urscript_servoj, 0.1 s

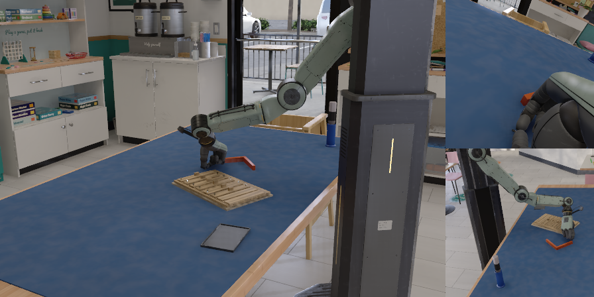R joints -78 31 45 -40 -90 131, 343 510 0, 20 13 -97, 72 -69 6, 0, tips 22 46 128, 25 66 131, 8 52 85, -13 49 75. Torso joints 705. Base. Camera -1552 682 637, 95 -12 -28, -12 -99 -1
servoj([-1.3666, 0.5336, 0.7936, -0.7016, -1.5625, 2.2948])
rq_move(255)
set_thumb([0.022, 0.046, 0.128])
set_index([0.025, 0.066, 0.131])
set_middle([0.008, 0.052, 0.085])
set_ring([-0.013, 0.049, 0.075])
set_torso([0.705])
set_base([0.000, 0.000, 0.0000])

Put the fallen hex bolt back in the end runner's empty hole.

servoj([-1.3650, 0.5264, 0.8199, -0.7021, -1.5761, 2.2815])
set_thumb([0.023, 0.048, 0.128])
set_index([0.026, 0.064, 0.130])
set_ring([-0.013, 0.049, 0.076])
set_base([0.000, 0.000, 0.0001])
